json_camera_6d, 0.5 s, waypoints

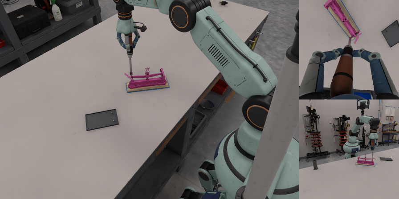R -101 -251 1081, 3 72 70, -84 39 -37, 22, tips 0 -25 145, 13 8 143, -15 7 144. Base. Camera 836, -1 -69 -73
{"arm": {"position": [-0.101, -0.251, 1.081], "rotation": [0.538, 0.576, -0.615, -0.842, 0.394, -0.367], "gripper": 0.022, "thumb": [0.000, -0.025, 0.145], "index": [0.013, 0.008, 0.143], "middle": [-0.015, 0.007, 0.144]}, "base": [0.000, 0.000, 0.000]}

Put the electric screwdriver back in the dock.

{"arm": {"position": [-0.101, -0.251, 1.081], "rotation": [0.538, 0.576, -0.615, -0.842, 0.396, -0.366], "gripper": 0.008, "thumb": [-0.002, 0.006, 0.128], "index": [-0.008, -0.009, 0.127], "middle": [0.015, -0.015, 0.118]}, "base": [0.000, 0.001, 0.000]}
